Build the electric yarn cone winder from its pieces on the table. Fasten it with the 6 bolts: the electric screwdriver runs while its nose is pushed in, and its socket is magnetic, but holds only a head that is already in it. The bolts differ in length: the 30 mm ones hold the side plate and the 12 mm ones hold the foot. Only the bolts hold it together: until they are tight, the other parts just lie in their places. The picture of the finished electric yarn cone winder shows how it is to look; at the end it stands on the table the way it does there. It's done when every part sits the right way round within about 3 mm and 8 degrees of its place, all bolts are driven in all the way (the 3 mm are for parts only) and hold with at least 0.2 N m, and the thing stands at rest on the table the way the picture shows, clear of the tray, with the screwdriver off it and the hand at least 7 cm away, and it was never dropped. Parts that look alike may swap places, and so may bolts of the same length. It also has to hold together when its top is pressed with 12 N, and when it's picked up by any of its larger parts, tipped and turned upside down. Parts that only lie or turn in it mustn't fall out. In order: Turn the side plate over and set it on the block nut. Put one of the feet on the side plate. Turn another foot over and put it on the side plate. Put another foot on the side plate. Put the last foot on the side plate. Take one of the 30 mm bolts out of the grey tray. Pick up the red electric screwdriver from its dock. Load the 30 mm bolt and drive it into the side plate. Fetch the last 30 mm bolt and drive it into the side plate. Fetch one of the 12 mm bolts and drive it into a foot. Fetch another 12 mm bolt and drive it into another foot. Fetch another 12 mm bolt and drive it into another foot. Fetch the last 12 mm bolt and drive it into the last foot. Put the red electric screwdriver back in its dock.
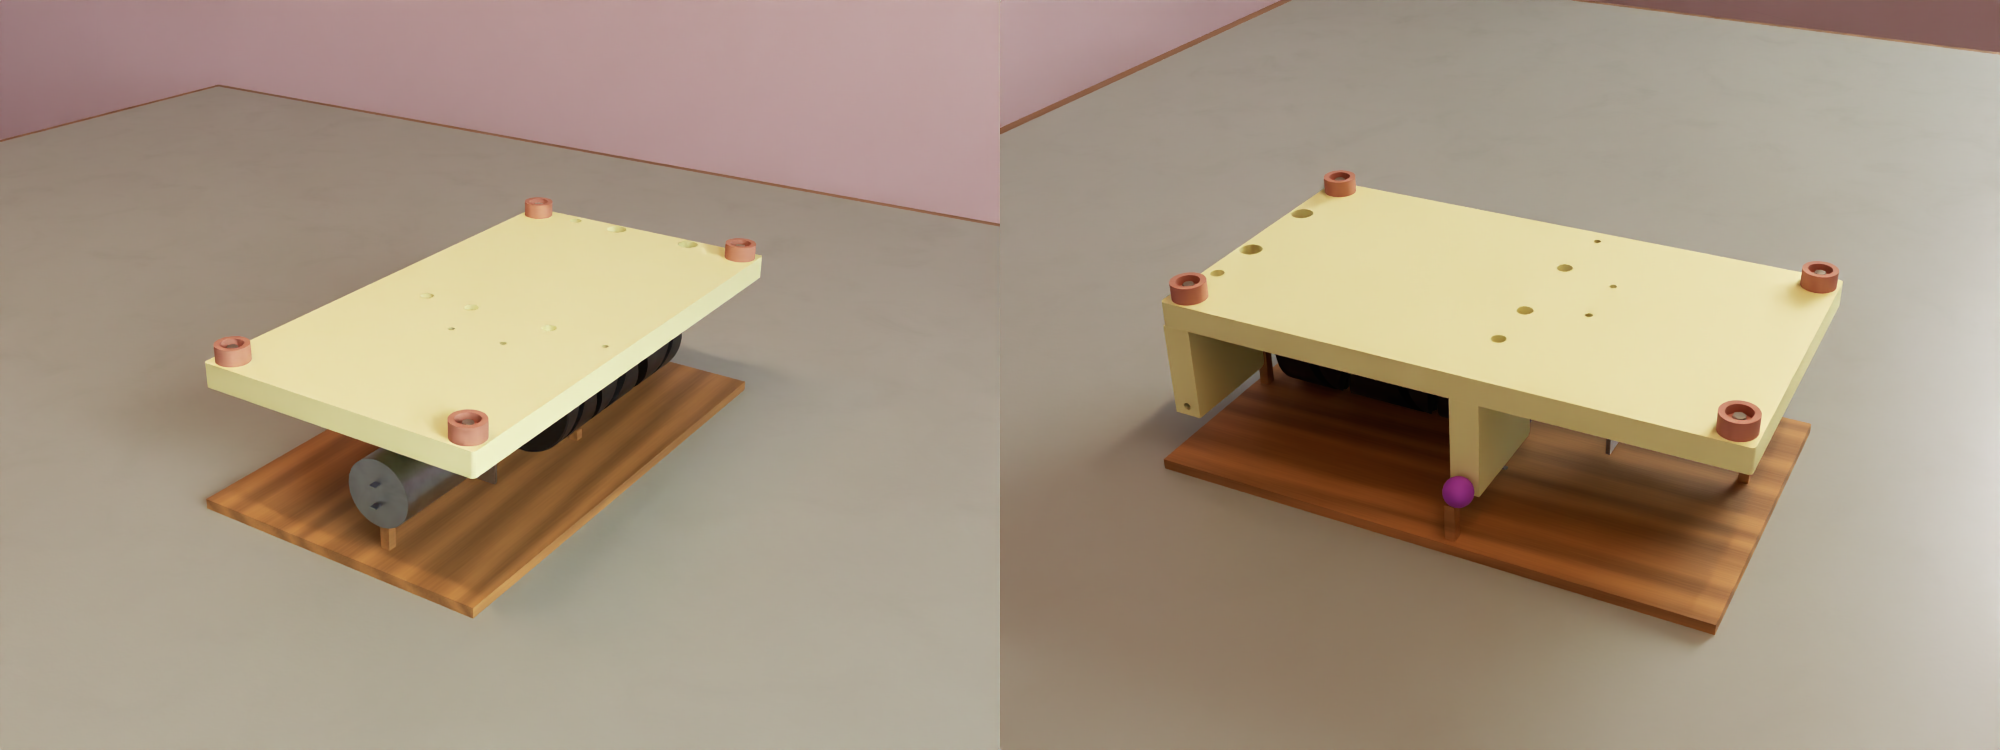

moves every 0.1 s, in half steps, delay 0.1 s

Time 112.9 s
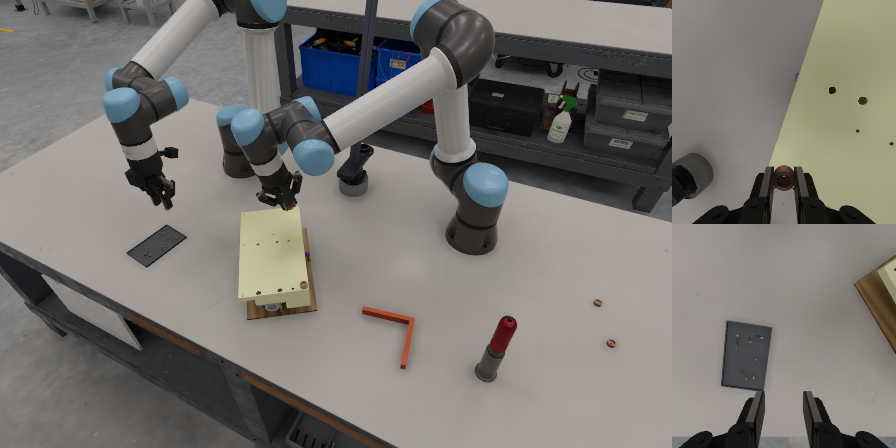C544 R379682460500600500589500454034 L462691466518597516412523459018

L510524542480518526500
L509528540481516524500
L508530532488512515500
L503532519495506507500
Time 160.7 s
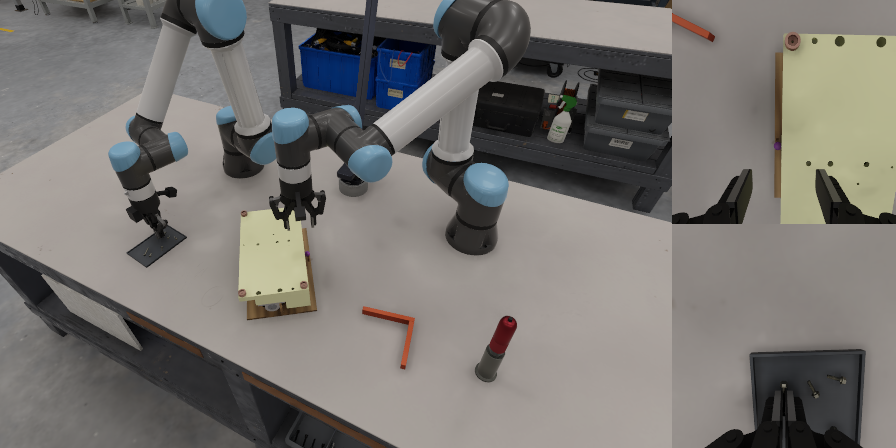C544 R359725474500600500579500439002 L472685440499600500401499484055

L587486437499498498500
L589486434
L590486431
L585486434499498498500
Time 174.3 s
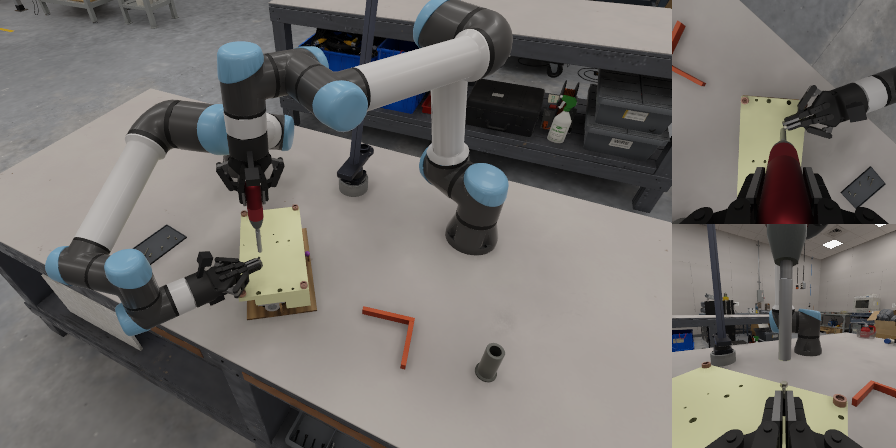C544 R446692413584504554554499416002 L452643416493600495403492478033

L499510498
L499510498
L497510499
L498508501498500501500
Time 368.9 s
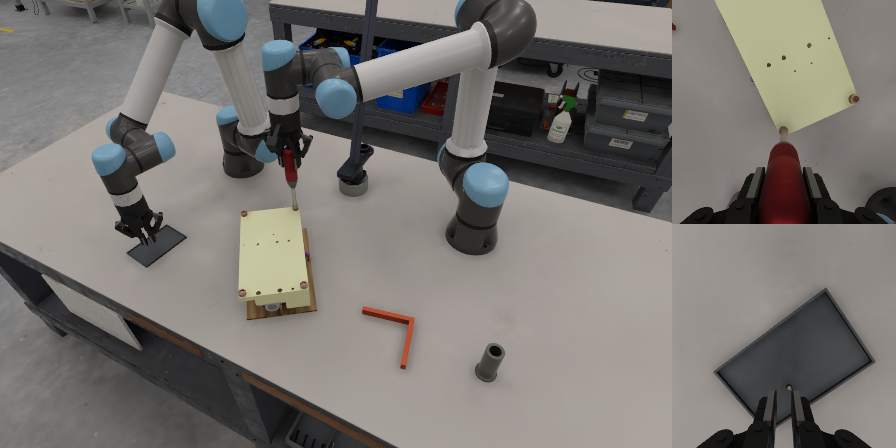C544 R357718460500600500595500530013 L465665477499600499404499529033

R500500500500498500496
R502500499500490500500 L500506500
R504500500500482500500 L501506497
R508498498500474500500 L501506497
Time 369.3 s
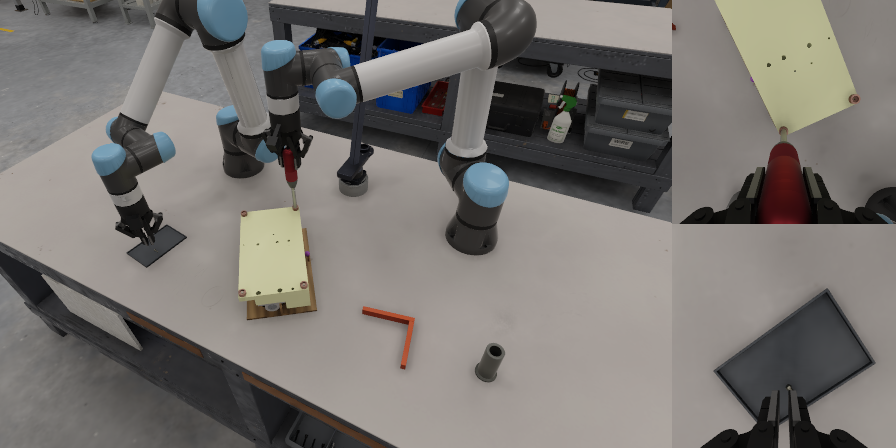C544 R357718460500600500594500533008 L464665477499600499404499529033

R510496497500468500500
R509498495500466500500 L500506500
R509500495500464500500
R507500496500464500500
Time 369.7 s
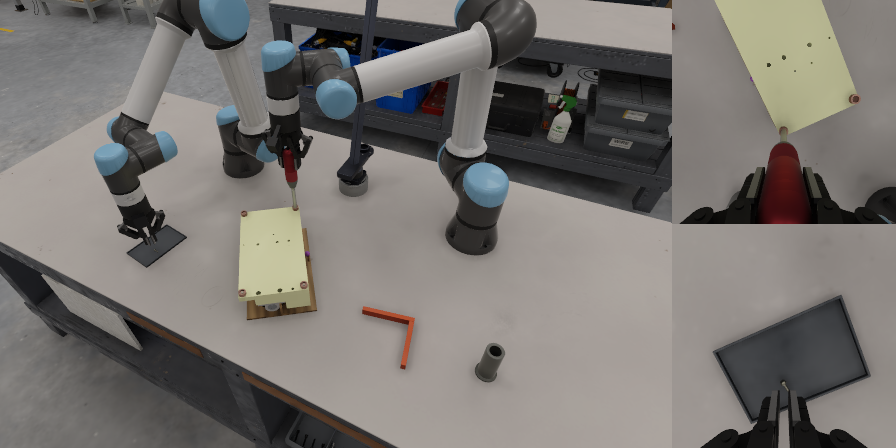C544 R359717459500600500586500550008 L465665477499600499404499529033

R507500496500464500500 L501506497
R507504496500464500500 L499508498
R507506496500466500500
R507508496500468500500 L500506500
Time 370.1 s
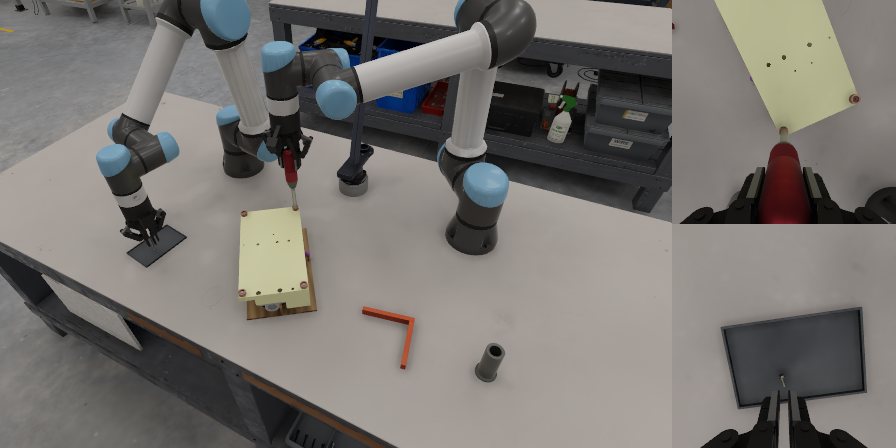C544 R361717458500600500567500574008 L464665477499600499404499529033

R505510497500472500500
R502518499500482500500 L501506502
R500522500
hold
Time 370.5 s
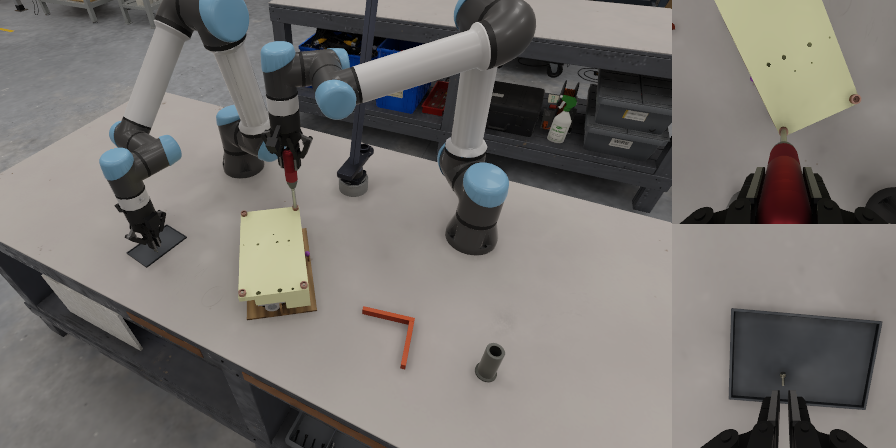C544 R362720458500600500551500586008 L464665477499600499404499529033

hold
R500500500
hold
hold
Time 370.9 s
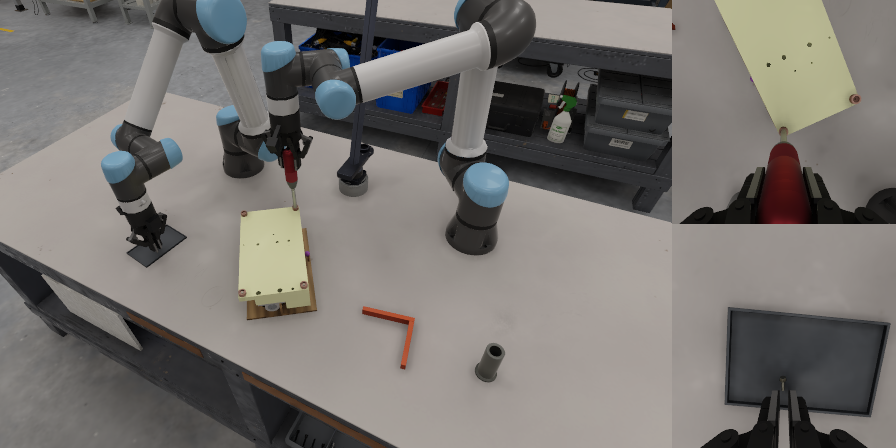C544 R362722458500600500551500586008 L464665477499600498404499529033

hold
L500506500
hold
L502506499
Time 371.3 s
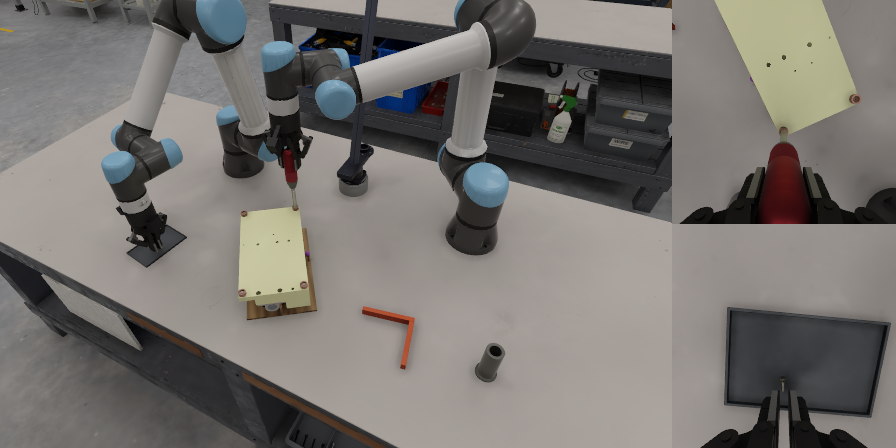C544 R362722458500600500551500586008 L464665477499600498404499529033

hold
hold
hold
hold
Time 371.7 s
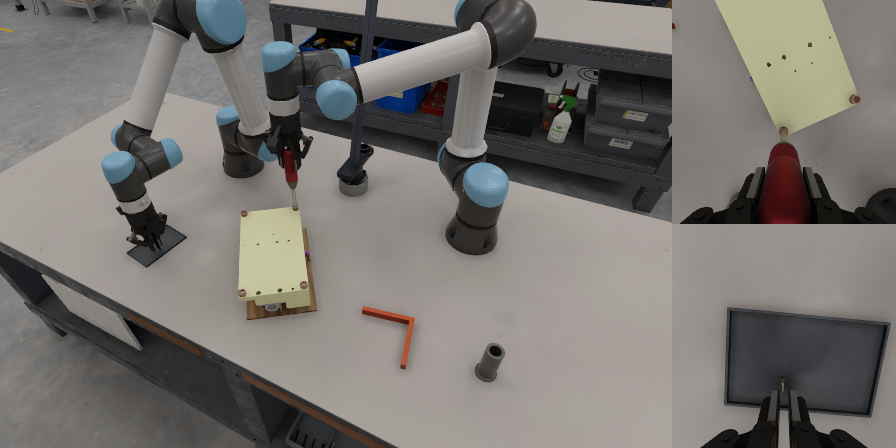C544 R362722458500600500551500586008 L465665477499600499404499529033

hold
hold
hold
hold
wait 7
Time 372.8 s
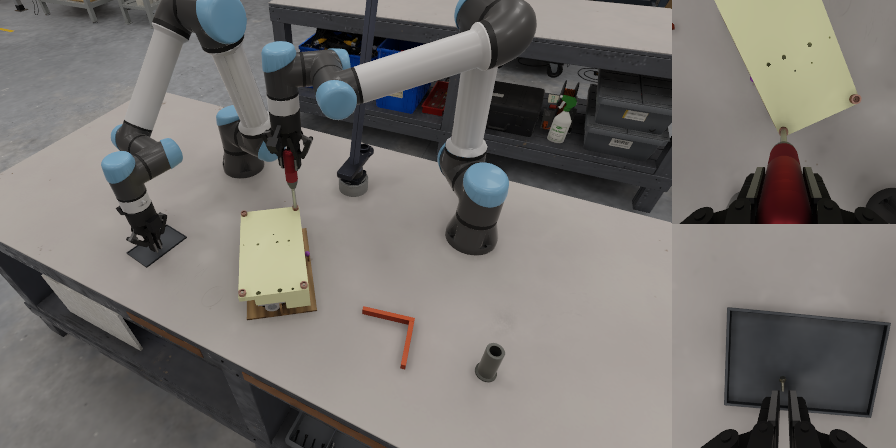C544 R362722458500600500551500586008 L465665477499600499404499529033

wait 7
L502504499
R499508498 L502492499
R498514496 L502480499
R499516498 L500472500
R500510500 L500470500
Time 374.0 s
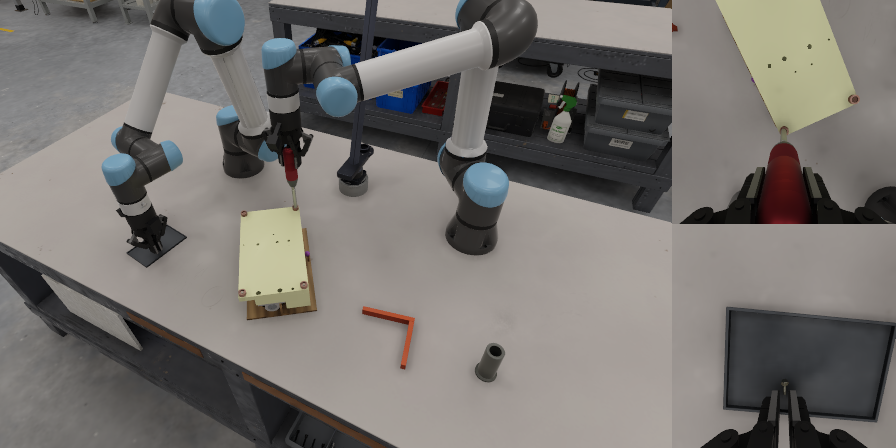C544 R362723457500600500551500586008 L465664477499600498404499529033

R501508502 L500482500
R500506500
R500504500
R500502500
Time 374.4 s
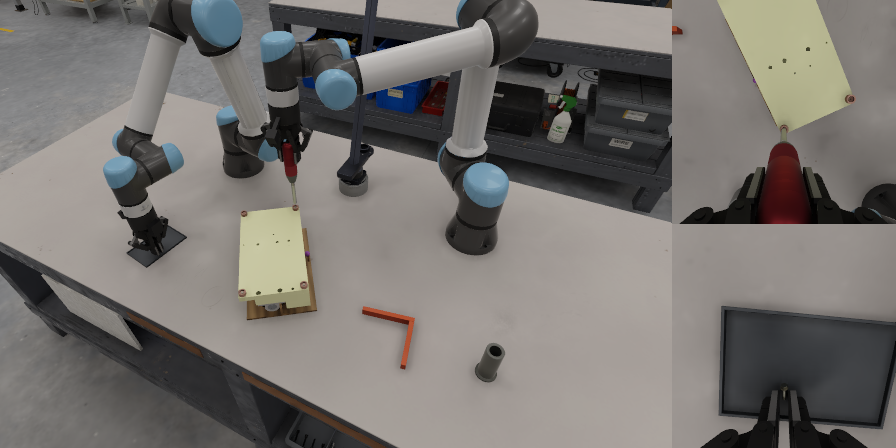C544 R362725458500600500551500586008 L465660477499600498404499529033

hold
R499504498
hold
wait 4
R500504500500500500495
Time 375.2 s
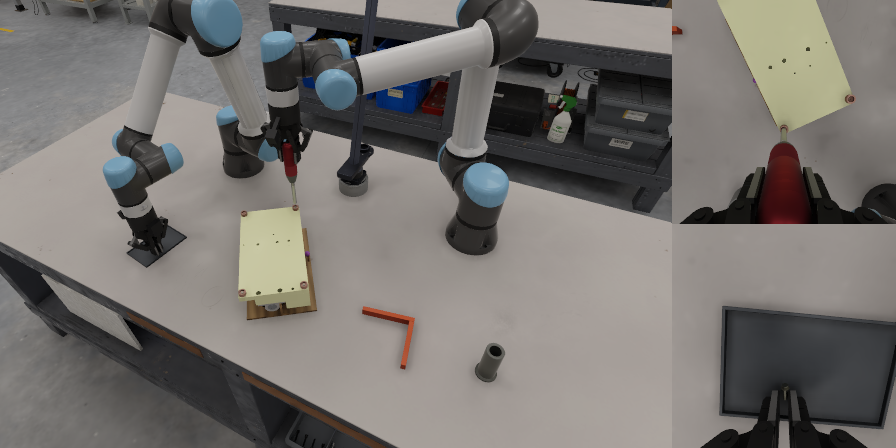C544 R362725457500600500551500586008 L465660477499600498404499529033

hold
R500504500500500500494
hold
hold
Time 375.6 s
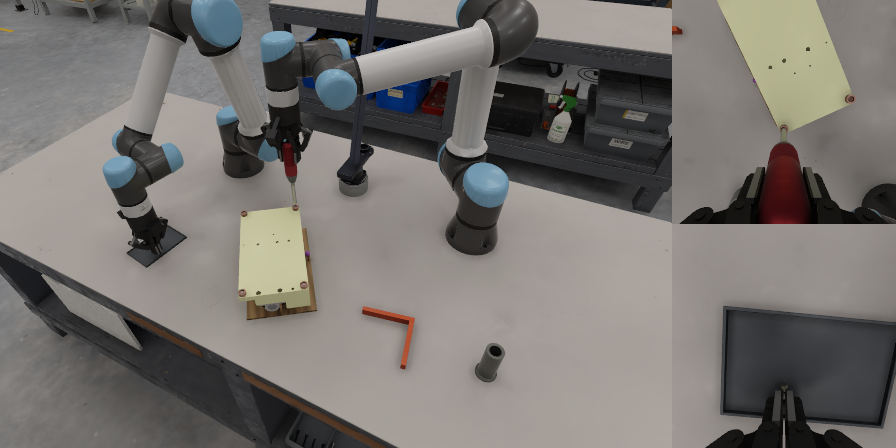C544 R362725457500600500551500586002 L465660477499600498404499529033

hold
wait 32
R504492503500502500500
R512474505502504499500 L498496501
R524458503510508502500 L498484496
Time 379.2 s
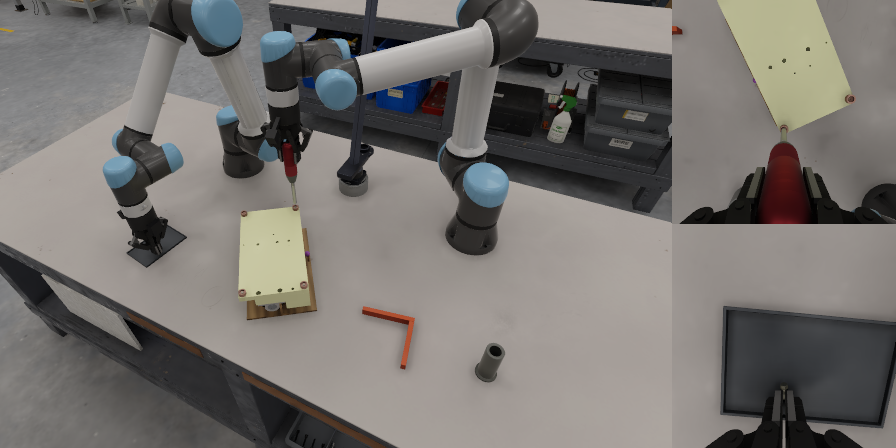C544 R362725457500600500551500586002 L465660477499600498404499529033

R540458499520516503500 L498466492498500501500
R554462499527522504500 L497446481497500504500
R560466498529524503500 L494432471496500505500
R562468497530524505500 L495424464493500504500
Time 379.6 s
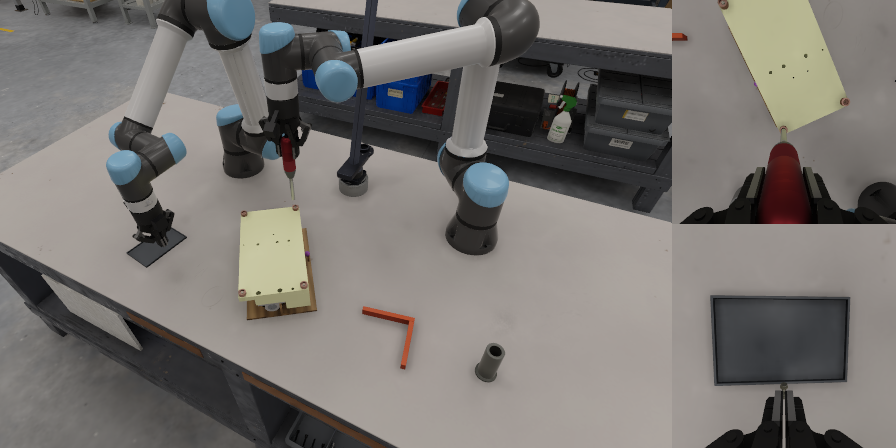C544 R370716458498599512561492579002 L464653475497600497404498529033

R563472499530526505500 L492422463493500504500
R561474500531526504500 L491428464493500504500
R559476501530526502500 L488444468495500503500
R557478502529526503500 L490468476
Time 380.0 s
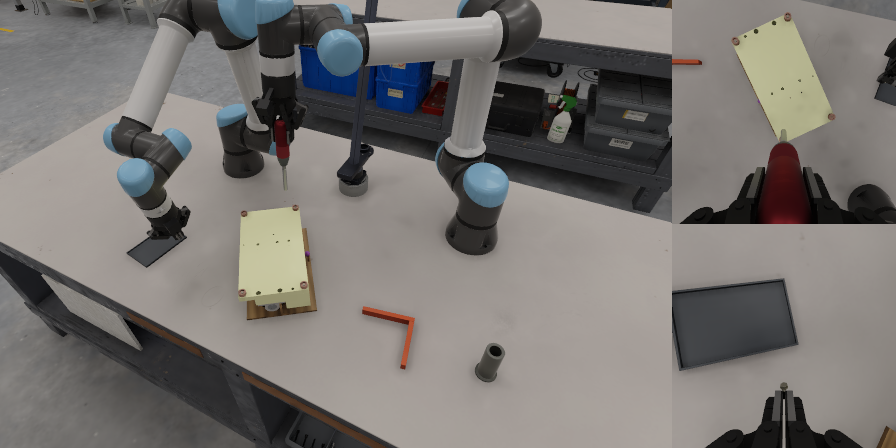C544 R383710458498594533575480563002 L463637468494600492404497529033

R558478504530526505500 L494490483
R557478502531526504500 L497502490
R556476500530526502500
R556476500530526502500
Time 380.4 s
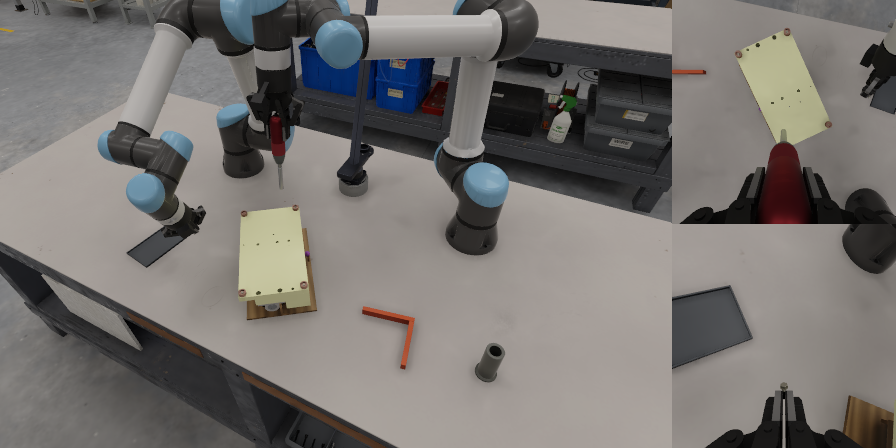C544 R396705458503586552586472543002 L461634464494599491404497529033

R560478503530526502500
R557480502531526504500
R556480500530526505500
R554480499529526503500
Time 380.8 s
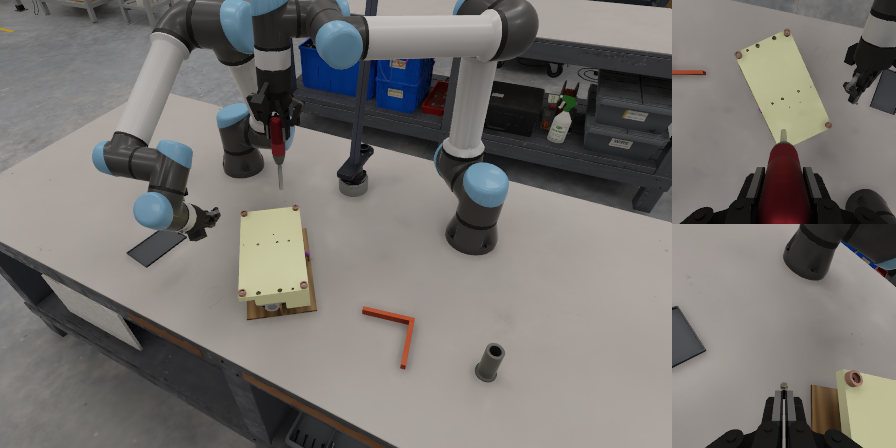C544 R406700459510575565592468522002 L461634463494599491404497529033

R554480499530526502500
R555480501531528504500
R559478501531528504500
R559478501529526503500
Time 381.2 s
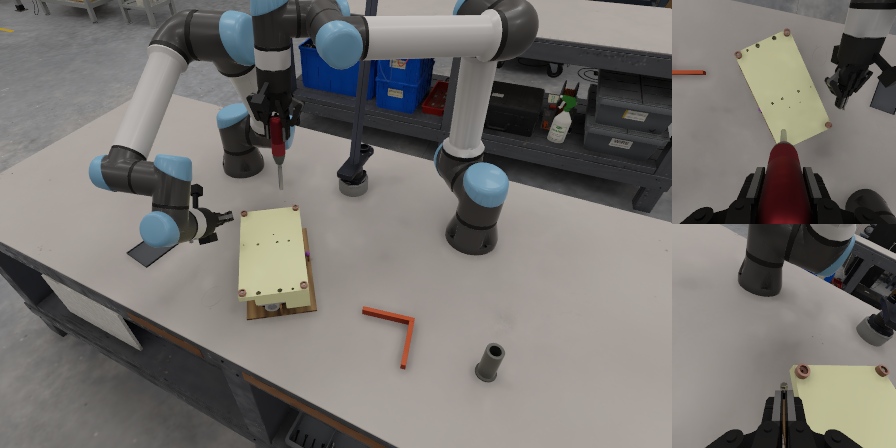C544 R418696459521561577595470498002 L461634463494599491404497529033

R558478499529526503500
R558478499530528505500
R562478497531528504500
R563478496530526502500
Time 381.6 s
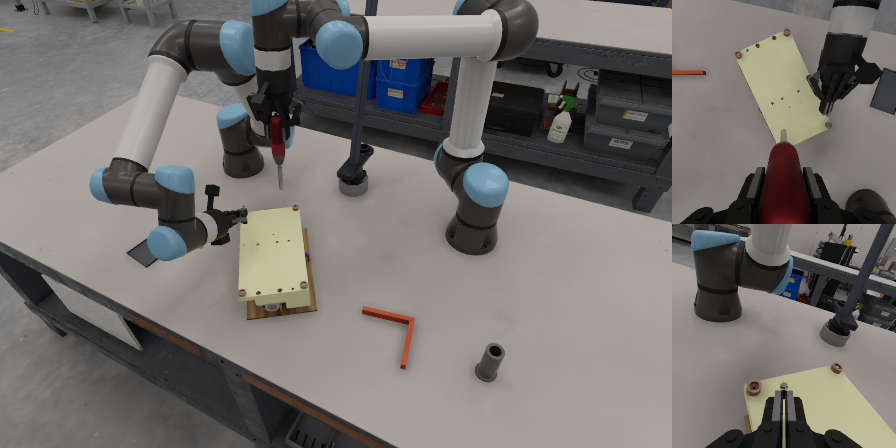C544 R432690459536543583593478471002 L461634463494599491404497529033

R565476496530528502500
R565476496529528503500
R568476496527526504500
R560480498524522503500
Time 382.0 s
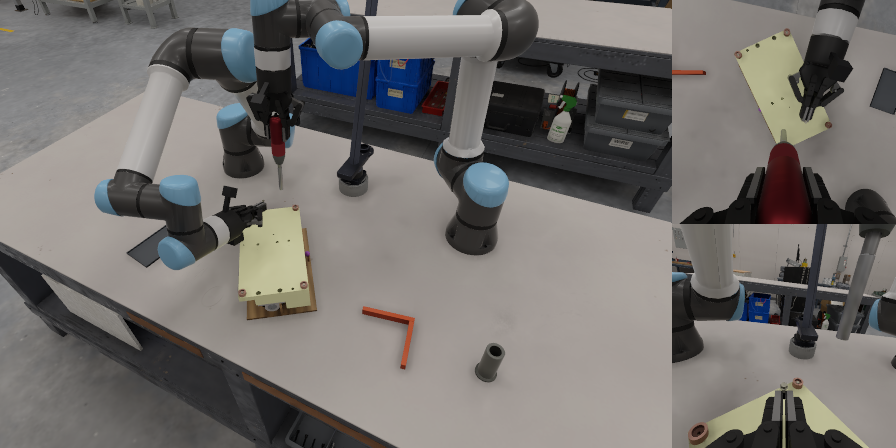C544 R445686458549528583587488453002 L461634464494599491404497529033

R545486499517516502500
R529492499512512501500
hold
hold
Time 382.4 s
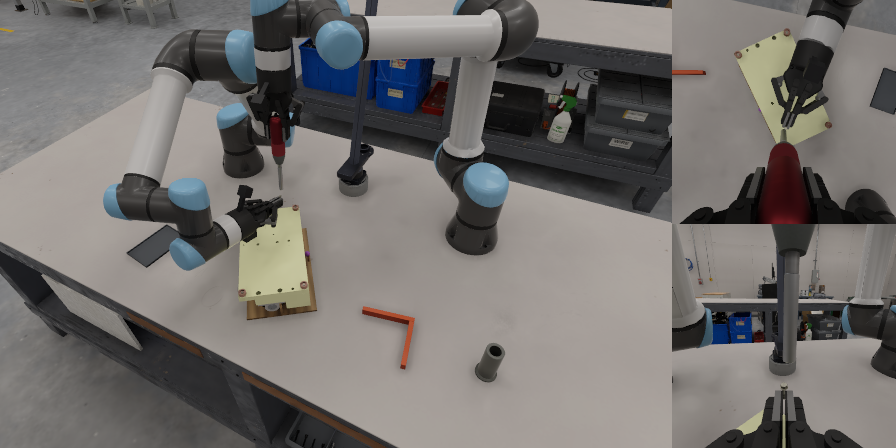C544 R456682458559518579580498440002 L461634463494599491404497529033

hold
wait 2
R500498500
hold
R500500500
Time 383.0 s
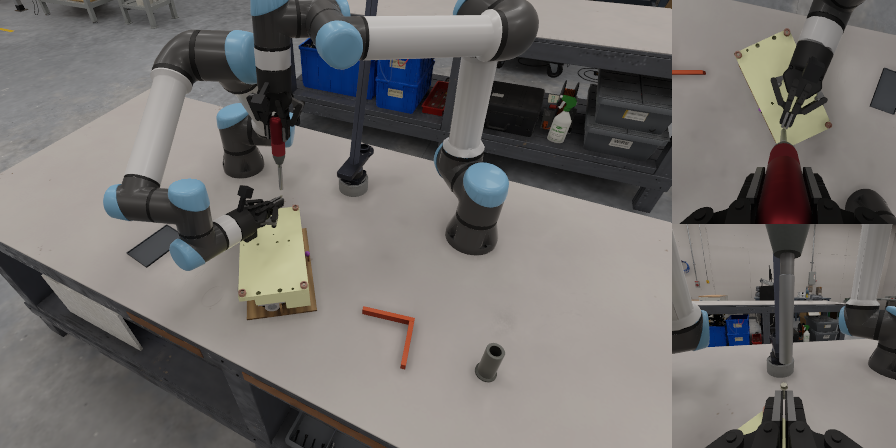C544 R457682458560517578579499439002 L461634463494599491404497529033

hold
hold
hold
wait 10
L498502501
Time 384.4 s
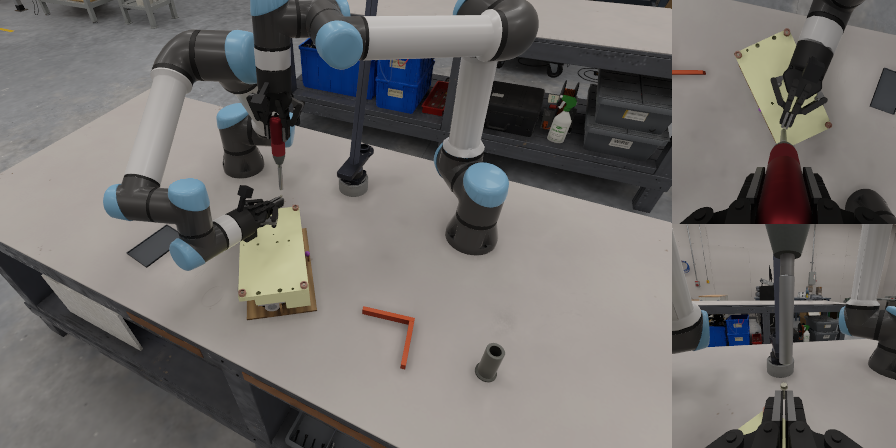C544 R457682458560517578579499439002 L461634463494599491404497529033

L497508499
L497514499
L499516498501500502500
L500516500
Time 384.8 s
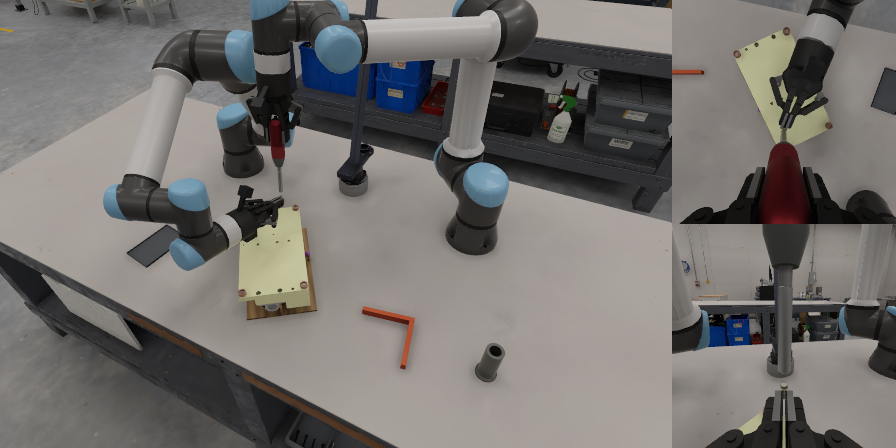C544 R457682458560517578579499439002 L461636463494599491404497529033

L502510499
L502506499
L500502500
hold
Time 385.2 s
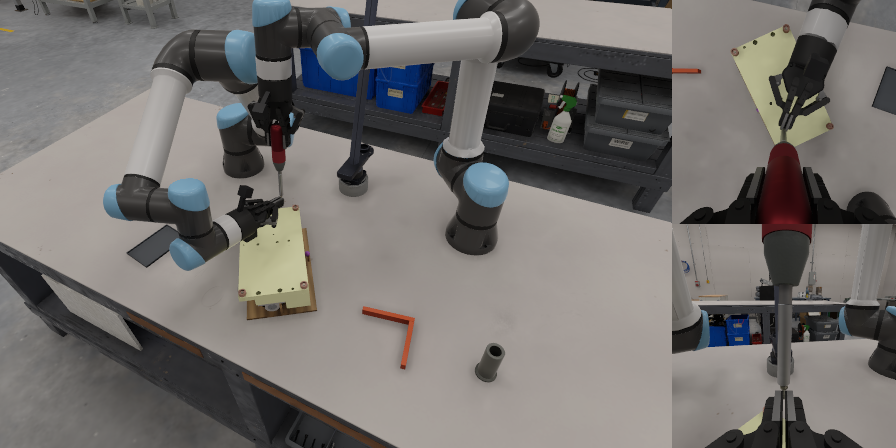C544 R457682458560517578579499439002 L461639463493599492404496529033

L499500498
R500498500 L499502498
L499502498
hold
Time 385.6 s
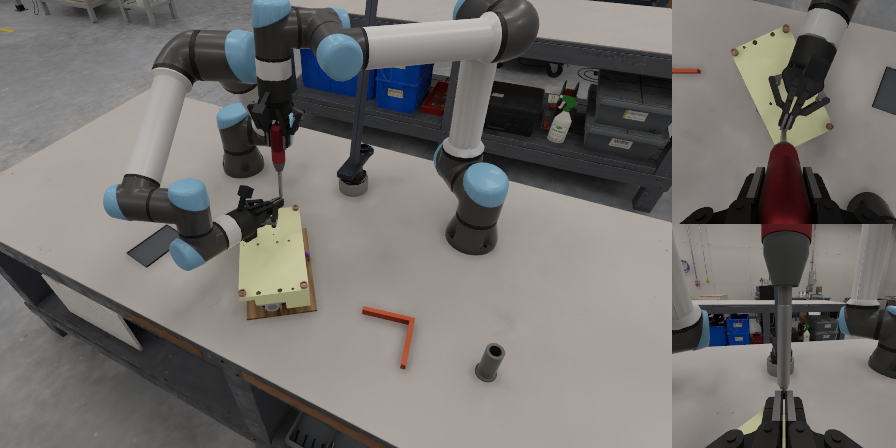C544 R457682458560517578579499439002 L461639463493599492404496529033

L497502499
L496502497500508500500
L496502497499522498500
L497500495501534497500
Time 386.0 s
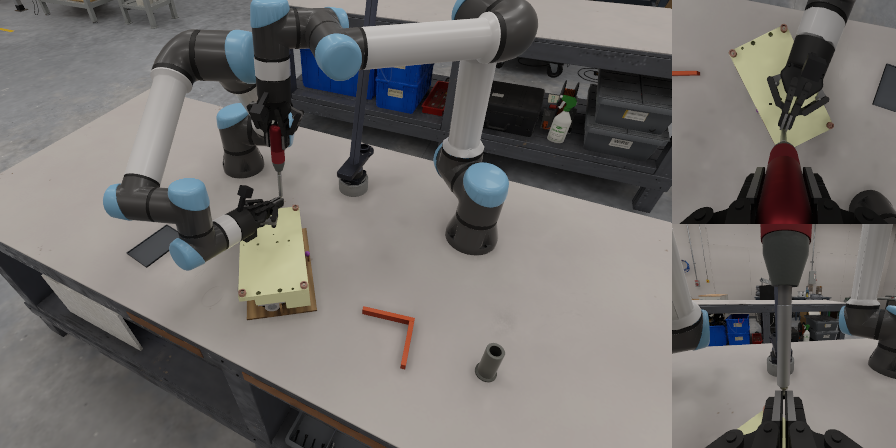C544 R457682458560517578579499439002 L460639463494600492406497533033

L497500495501538497500
L495502496503538496500
L496502497501538497500
L496502497501538497500
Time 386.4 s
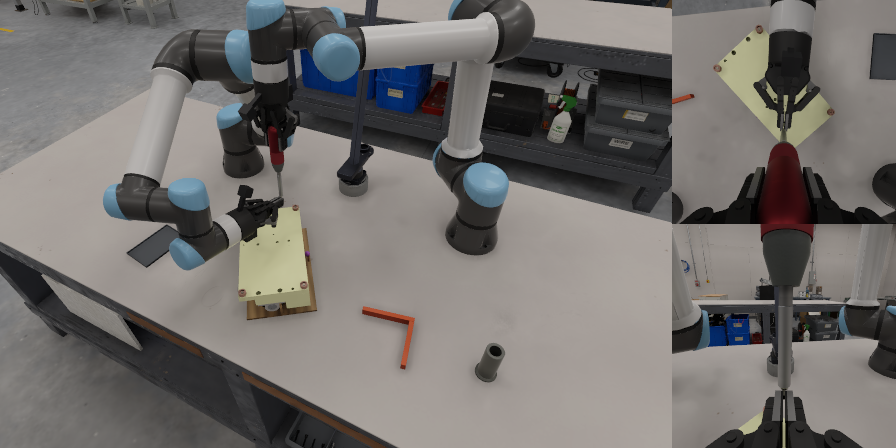C544 R457682458560517578579499439002 L460639462495600495419499558033

L499500498502538499500
L498502496502538499500
L499502498500538500500
L497502499501538497500
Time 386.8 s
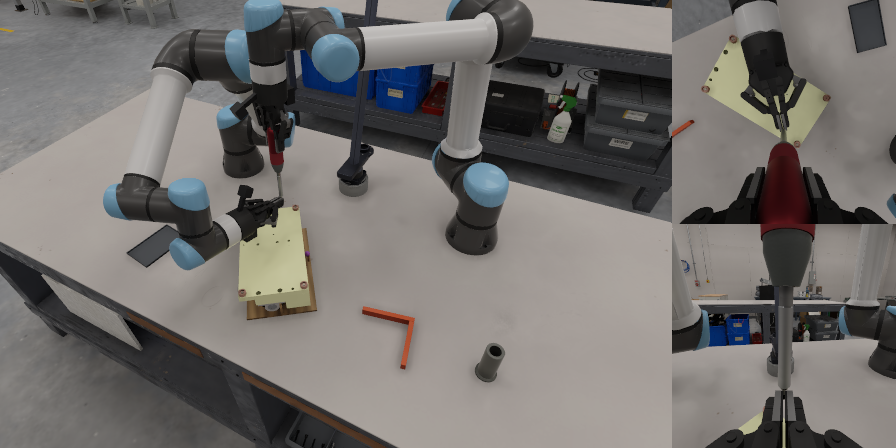C544 R457682458560517578579499439002 L459639461496600497436500577033

L497500499501538497500
L499498498502538499500
L498498496502538499500
L498498496502538499500
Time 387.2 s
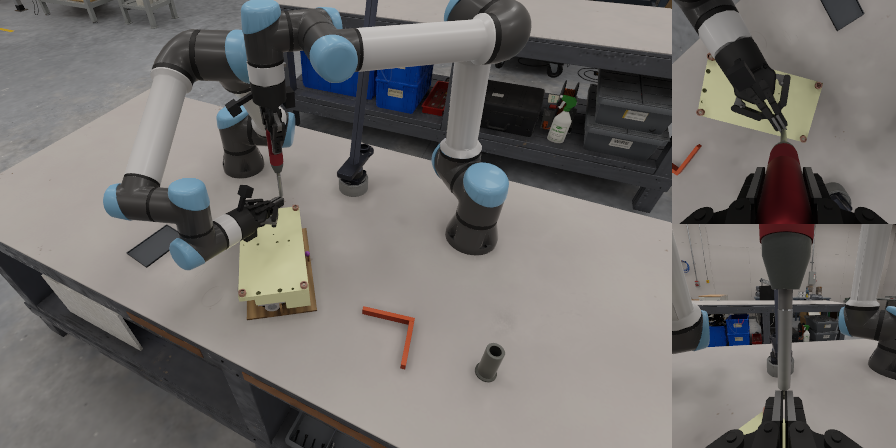C544 R457681458560517578579499439002 L459639461497600499464500593033

L496498497502538499500
R500502500 L497498499500536500500
L499498498500538500500
L500498500500528500500
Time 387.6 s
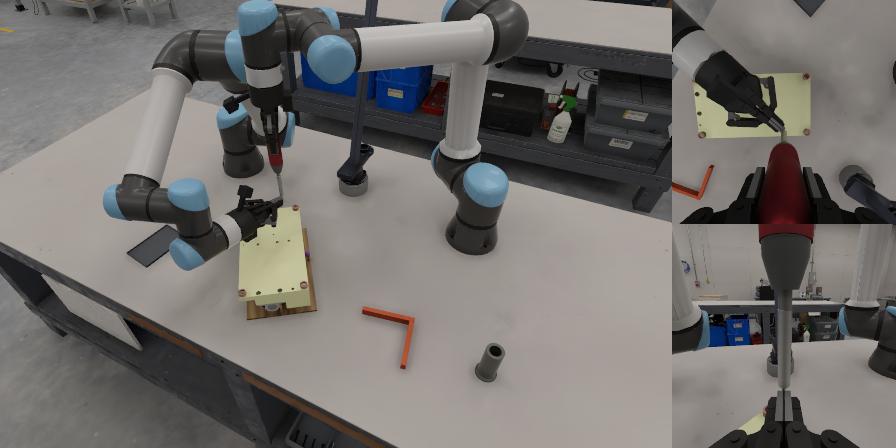C544 R457682458560517578579499439000 L459639460498600501492499600033

L500498500498506501500
L500498500500500500500
hold
hold
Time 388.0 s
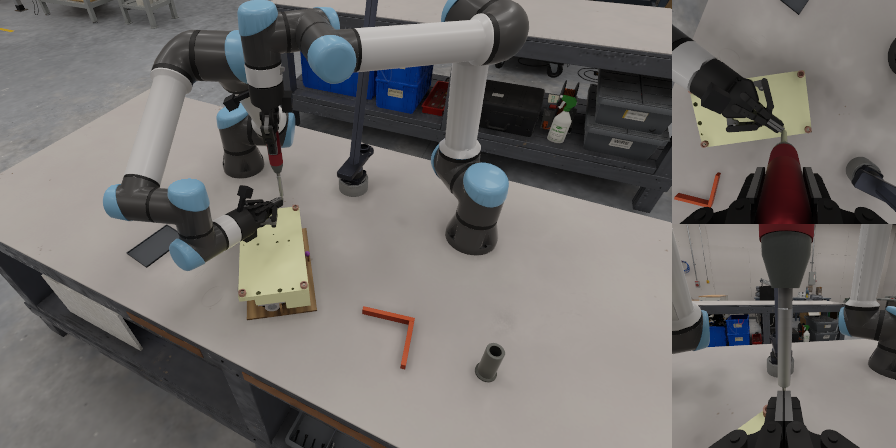C544 R457682458560517578579499439000 L459639460498600501500499600033

hold
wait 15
R500500500500500500516
hold
hold
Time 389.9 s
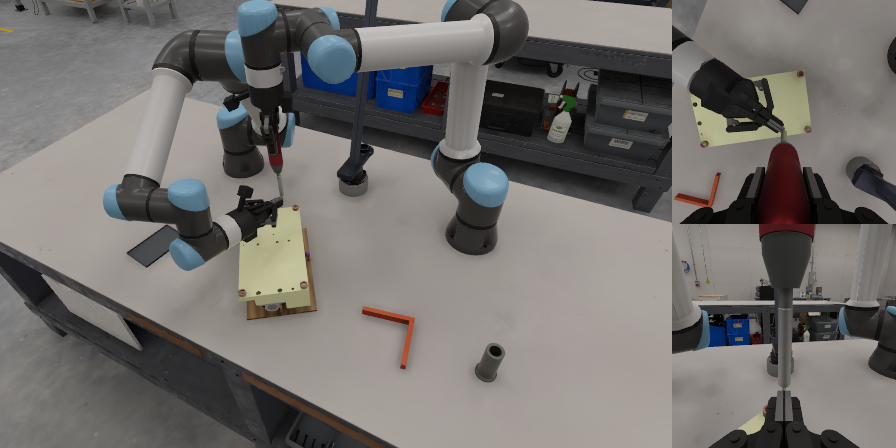C544 R457682458560517578579499439000 L459639460498600501500499600033

hold
R499500498
R494502492
R489504488
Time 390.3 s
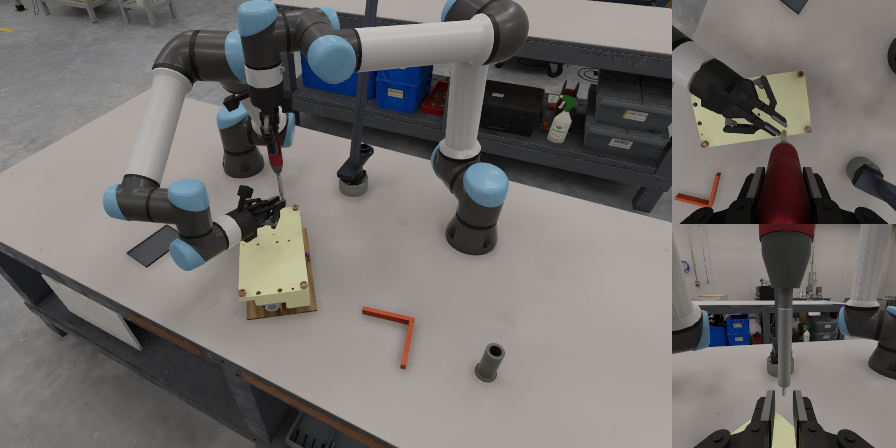C544 R457682458560517578579499439016 L459639460498600501500499600033

hold
hold
R500500500
hold
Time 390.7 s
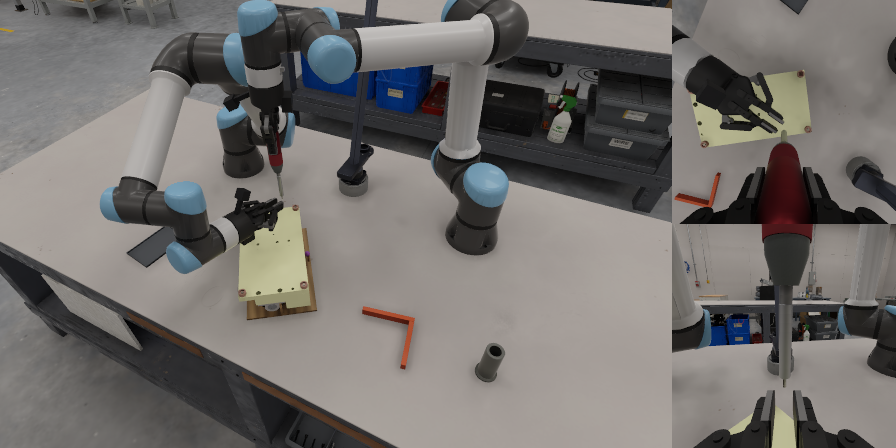C544 R455682456560517578579499439016 L459639460498600501500499600033

hold
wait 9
R500500500500500500503
hold
R499500498
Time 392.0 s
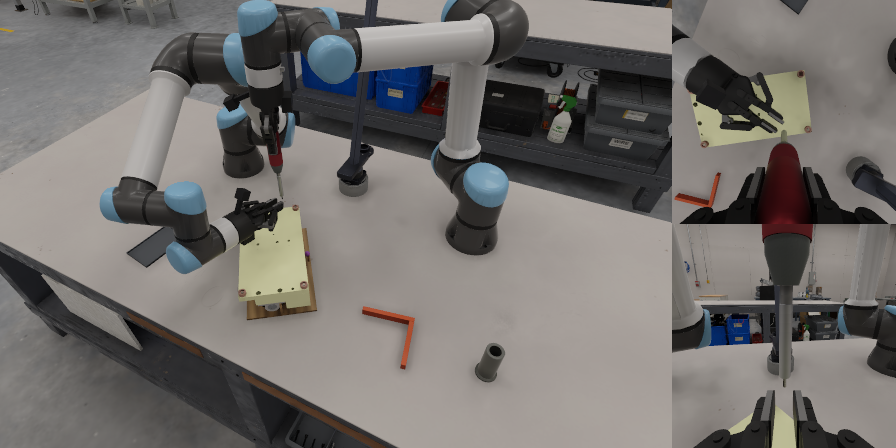C544 R455682456560517578579499439016 L459639460498600501500499600033

R494500492500500500495
R486500489
R474502493
R459502508
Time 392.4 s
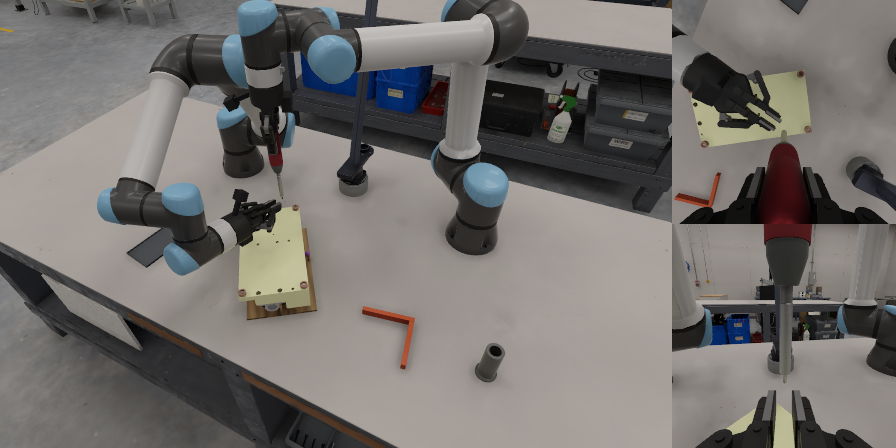C544 R454682455560517578579499439014 L459639460498600501500499600033

R440498531 L500492500
R427496551 L496490502
R422496563 L482494509
R421496565 L462506518
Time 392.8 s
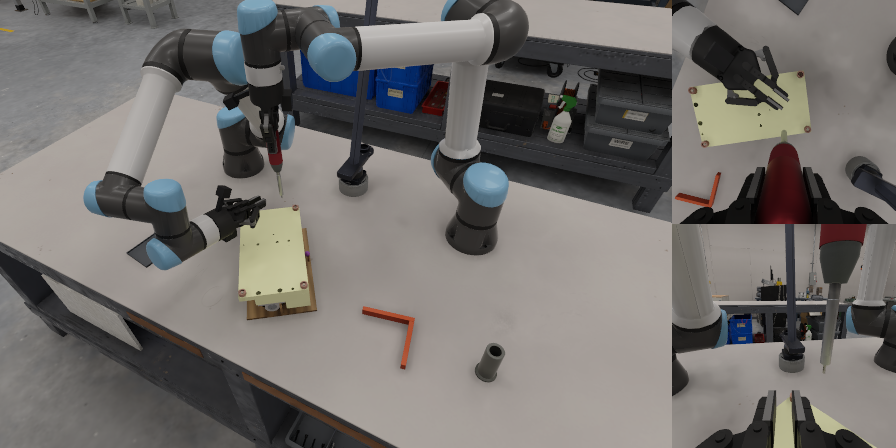C544 R444682459561516578579499439014 L458638460498600501500499600033

R421498565 L439522525
R423498569 L423538531
R428496571 L419546531
R429494572 L419548531498500501500
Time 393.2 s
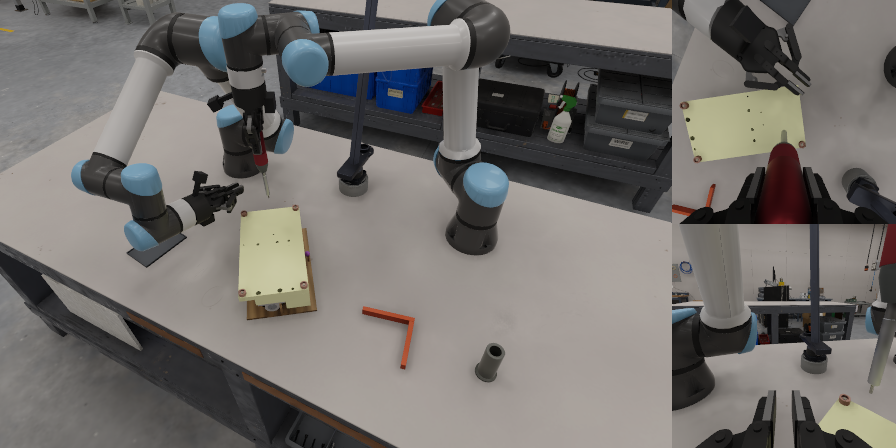C544 R424682475561516577578499438014 L446643465498600501500499600033

R427494572 L423552529
R426494570 L434552525
R425494568 L459544512
R425492568 L482530505
